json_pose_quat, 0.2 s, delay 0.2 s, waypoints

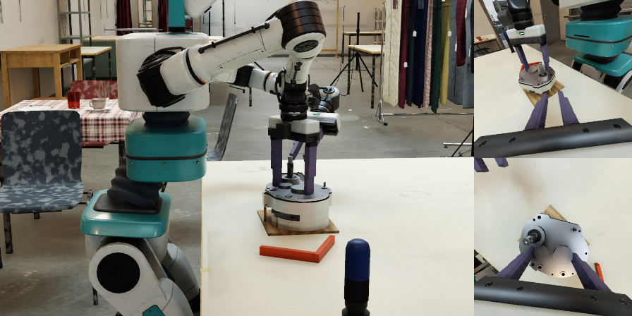R 346 -65 97, 0 1 -100, 63 -78 -1, 96. L 392 143 128, -43 -75 -50, -87 50 0, 27. Base. Camera 140 -1693 519, 4 98 -21, 100 -4 -1
{"right": {"position": [0.346, -0.065, 0.097], "rotation": [0.005, -0.943, -0.333, -0.001], "gripper": 0.096}, "left": {"position": [0.392, 0.143, 0.128], "rotation": [0.434, 0.433, -0.749, 0.252], "gripper": 0.027}, "base": [0.000, 0.000, 0.000]}

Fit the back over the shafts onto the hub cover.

{"right": {"position": [0.348, -0.065, 0.095], "rotation": [0.002, -0.941, -0.339, 0.000], "gripper": 0.086}, "left": {"position": [0.392, 0.143, 0.129], "rotation": [0.434, 0.431, -0.750, 0.252]}}
